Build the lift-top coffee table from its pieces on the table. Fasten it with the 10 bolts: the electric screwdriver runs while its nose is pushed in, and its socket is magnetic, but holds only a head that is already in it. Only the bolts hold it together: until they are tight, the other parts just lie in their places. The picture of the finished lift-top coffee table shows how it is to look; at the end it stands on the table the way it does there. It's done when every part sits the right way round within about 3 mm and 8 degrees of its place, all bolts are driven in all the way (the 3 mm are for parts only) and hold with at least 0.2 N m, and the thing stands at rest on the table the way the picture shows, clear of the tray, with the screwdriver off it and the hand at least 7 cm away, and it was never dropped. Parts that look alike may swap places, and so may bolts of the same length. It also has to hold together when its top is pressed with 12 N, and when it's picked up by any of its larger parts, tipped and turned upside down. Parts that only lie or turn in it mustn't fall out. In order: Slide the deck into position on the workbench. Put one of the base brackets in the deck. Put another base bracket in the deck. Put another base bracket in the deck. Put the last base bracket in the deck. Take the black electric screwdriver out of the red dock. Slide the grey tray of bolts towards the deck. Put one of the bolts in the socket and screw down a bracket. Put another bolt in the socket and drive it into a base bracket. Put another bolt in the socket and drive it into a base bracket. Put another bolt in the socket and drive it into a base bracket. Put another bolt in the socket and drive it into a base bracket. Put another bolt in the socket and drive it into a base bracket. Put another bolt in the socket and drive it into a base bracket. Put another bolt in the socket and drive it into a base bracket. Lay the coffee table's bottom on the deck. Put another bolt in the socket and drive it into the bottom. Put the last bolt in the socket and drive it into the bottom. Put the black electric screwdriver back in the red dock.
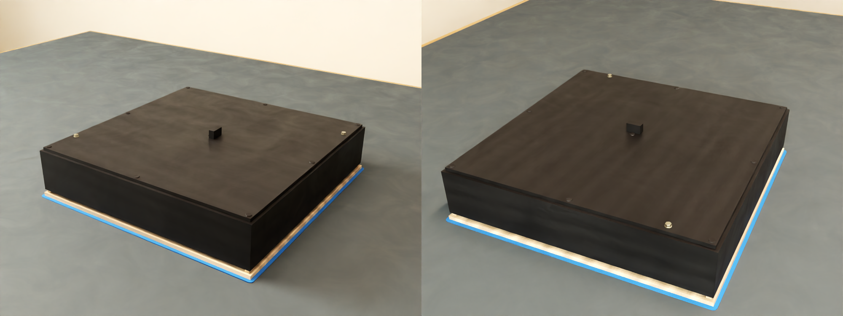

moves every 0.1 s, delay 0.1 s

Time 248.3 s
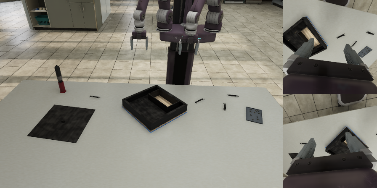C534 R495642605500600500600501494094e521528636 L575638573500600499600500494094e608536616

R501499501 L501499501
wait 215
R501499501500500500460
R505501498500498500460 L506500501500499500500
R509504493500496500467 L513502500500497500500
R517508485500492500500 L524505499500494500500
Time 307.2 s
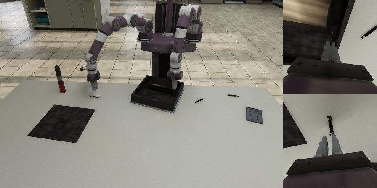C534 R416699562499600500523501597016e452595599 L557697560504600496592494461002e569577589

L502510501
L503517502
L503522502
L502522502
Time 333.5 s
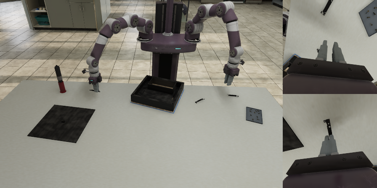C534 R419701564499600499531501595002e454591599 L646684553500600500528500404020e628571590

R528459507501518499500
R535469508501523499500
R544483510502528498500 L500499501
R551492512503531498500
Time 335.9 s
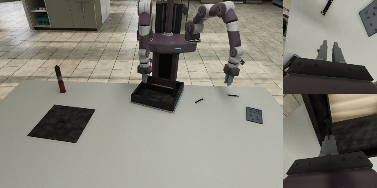C534 R505698582504600498592496461002e504573599 L647684553500600500528500404020e628571590

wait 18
R500502501
R500506501
R500513501
R500520502
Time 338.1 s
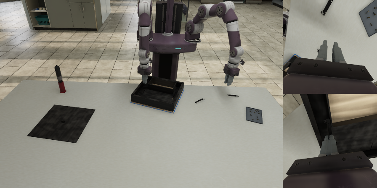C534 R506700582504600498592496461002e504574599 L647684553500600500528500404020e628571590

R500522502
R499520502
R499516501499501500500
R499513501
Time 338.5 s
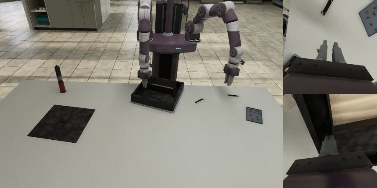C534 R506709582504600499592496461002e504582598 L647684553500600500528500404020e628571590

R499510501
R499506500
R500503500
hold
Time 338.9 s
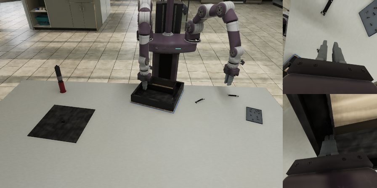C534 R506713582504600498592496461002e504587598 L647684553500600500528500404020e628571590

hold
R499499501
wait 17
R500500502
R502501503
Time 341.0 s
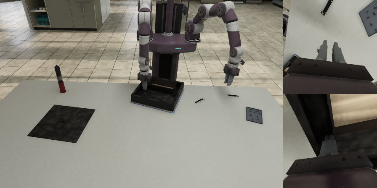C534 R506713582504600498592496461002e504588598 L647684553500600500528500404020e628571590

R502501502500499500500
R501501501
hold
R500501501
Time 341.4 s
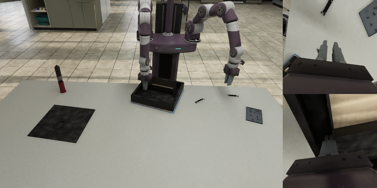C534 R506714582504600498592496462002e504588598 L647684553500600500528500404020e628571590

hold
R500500502
R499500502
hold
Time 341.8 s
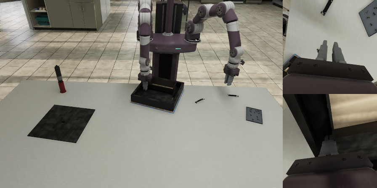C534 R506714583504600498592496462002e504589599 L647684553500600500528500404020e628571590

R498501501
hold
R499501500
hold
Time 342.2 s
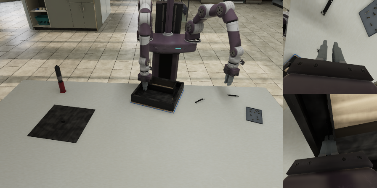C534 R506714583504600498592496461002e504589599 L647684553500600500528500404020e628571590

hold
R500500500
R501500500
R501500501
hold
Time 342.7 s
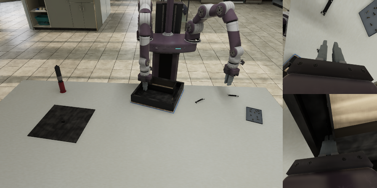C534 R506715582504600498592496461002e504589598 L647684553500600500528500404020e628571590

R500500502
hold
hold
R500501501
hold
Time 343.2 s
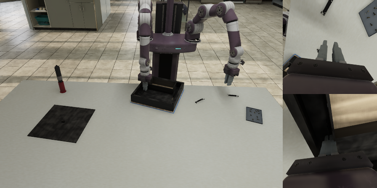C534 R506715582504600498592496461002e504589599 L647684553500600500528500404020e628571590

R500500501
hold
hold
hold
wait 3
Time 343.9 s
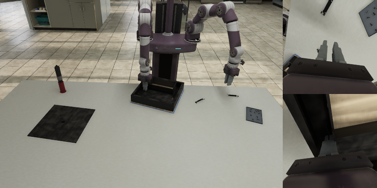C534 R506715582504600498592496461002e504589598 L647684553500600500528500404020e628571590

hold
hold
hold
hold
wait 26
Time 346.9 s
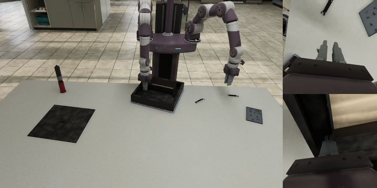C534 R506715582504600498592496461002e504589598 L647684553500600500528500404020e628571590

hold
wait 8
R500500501500500500505
hold
hold
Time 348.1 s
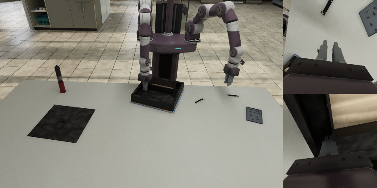C534 R506715582504600498592496461004e504589598 L647684553500600500528500404020e628571590

R499500500
R499500500500500499505
hold
R499499501
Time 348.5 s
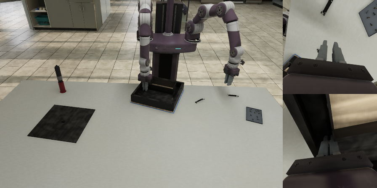C534 R506715582504600498592496461009e504590598 L647684553500600500528500404020e628571590

R499498501
R500496501
R500494501
R499492501
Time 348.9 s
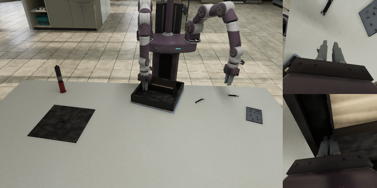C534 R506714582504600498592495461009e504589599 L647684553500600500528500404020e628571590

R499489501e500491502
R500488501
R500490502
R499493501
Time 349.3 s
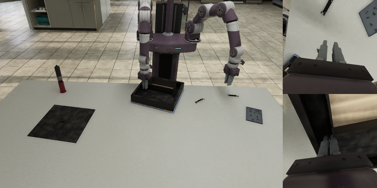C534 R506710583504600498592495462009e504584600 L647684553500600500528500404020e628571590

R499496501
hold
hold
hold
hold
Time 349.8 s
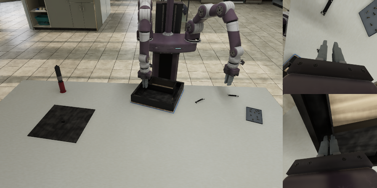C534 R506708583504600498592495461009e504583600 L647684553500600500528500404020e628571590

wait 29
L500499501500500500492
R499495501502500501500 L503503504500502500500
R499490501504500501500 L507507507500505500500
R500483502509500501500e501483476 L512513511500508500500
R499477504513500501500 L516517514500510500500e513514503
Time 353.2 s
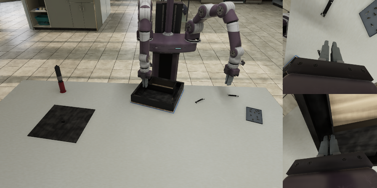C534 R506706583503600502592498461009e504579594 L649687555500600500524500403012e631572590

R494474504515501502500e499481486 L521522517500513501500
R484474503516503502500 L527528523501517501500
R474474497513505501500 L530529525500518500500
R463483491506506500500 L528531524499517499500
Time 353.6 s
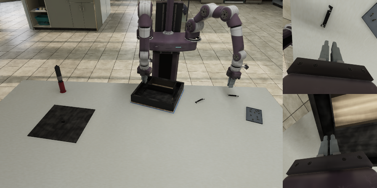C534 R503696583502598520591507460009e503573591 L657695561498600501507501400012e637578591

R455487486498507499511 L524524519498514498500
R452490485494507499500 L517517514499511498500
R451491486493507500500 L510510509499507499500
R448491485491506502500
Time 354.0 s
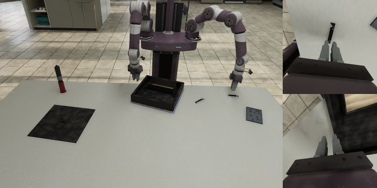C534 R487690579505598521587506452020e490570593 L667706569499600500486500401012e646587593

R447491484489504503500
R449492484489503504500 L499499501500500499500
R450492483490502505500
R453492485493501504500
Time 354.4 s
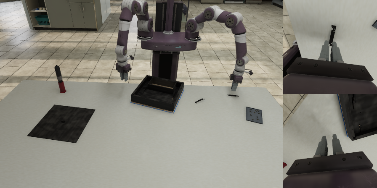C534 R463686571503600506584501445020e476569599 L668708570500600500483500401012e647588594

R460493488496501503500
R471494492
R483496496499500501500
R493498498
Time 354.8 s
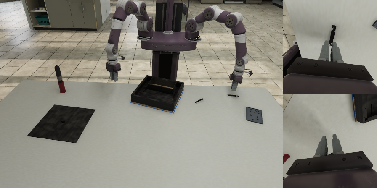C534 R449684567500600502583501444020e471570600 L668708569500600500483500401012e647588594

R498499500
hold
hold
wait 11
L500502500
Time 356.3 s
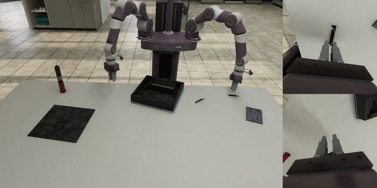C534 R448684566499600501583501445020e471570600 L668708569500600500483500401012e647588594

L499505500
L498509500
L498512500
L498514501500499500500
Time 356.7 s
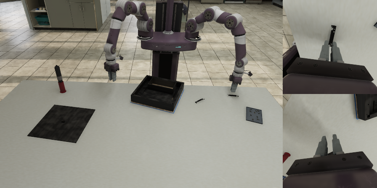C534 R448684566499600501583501445020e471570600 L668710569500600500483500401012e647590593

L499513501
L499512501
L500510500
L500509500
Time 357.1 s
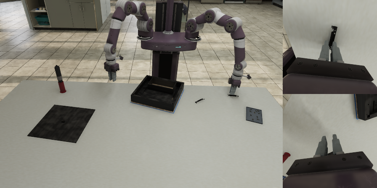C534 R448684566499600501583501445020e471570600 L668716569500600500484500401012e648595592

L500507500
L500506500
L500504500
L499502500
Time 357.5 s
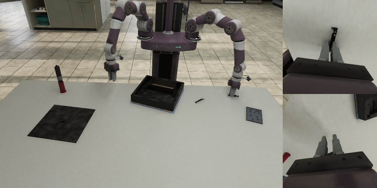C534 R448684566499600501583501445020e471570600 L668720569500600500484500401012e648598591

L499501500
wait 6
L500500501
L500499501
L500499501500500500497
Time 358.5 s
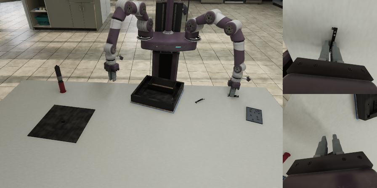C534 R448684566499600501583501445020e471570600 L668720569500600500484500401012e648599591

L499498501
L499497500
hold
L500498501
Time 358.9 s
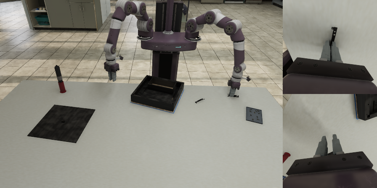C534 R448684566499600501583501445020e471570600 L667719568500600500484500401007e648599591

L500498501
L500498501500500500497
hold
hold
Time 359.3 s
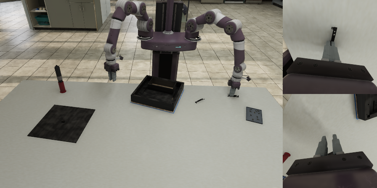C534 R448684566499600501583501445020e471570600 L667719568500600500484500401002e648598591

hold
L500499501500500500497
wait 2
L499500501499500500505
hold
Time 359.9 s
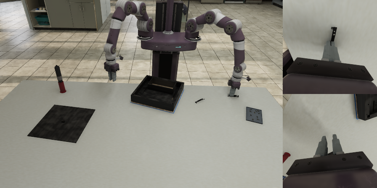C534 R448684566499600501583501445020e471570600 L668719568500600500484500401002e648598591

L500499501500500500500
hold
hold
hold
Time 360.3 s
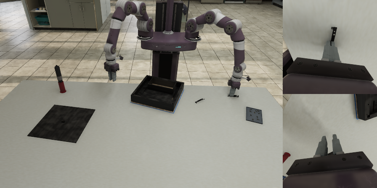C534 R448684566499600501583501445020e471570600 L668719568500600500484500401002e648598591

hold
L499498501
L499494501
L499488500501500501500
L498480500502499502500
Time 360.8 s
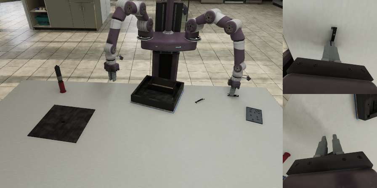C534 R448684566499600501583501445020e471570600 L667718569500600500484500401002e648598591

L495473500503499503500
L489469498504497503500
L481467496504494502500
L470469494503491501500
